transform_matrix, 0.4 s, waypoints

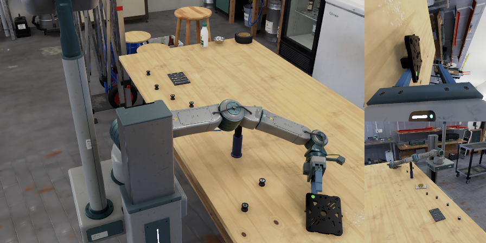R -231 -571 70, -79 51 -34, -28 18 94, 65. Base. Camera -995 210 1006, 79 -30 -54, -36 -93 -1
matrix: -0.545 -0.282 -0.790 -0.231 -0.839 0.184 0.513 -0.571 0.001 0.942 -0.336 0.070; gripper: 0.065
base: 0.000 0.000 0.000

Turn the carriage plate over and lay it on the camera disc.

matrix: -0.545 -0.421 -0.725 -0.234 -0.838 0.277 0.470 -0.569 0.003 0.864 -0.503 0.075; gripper: 0.014
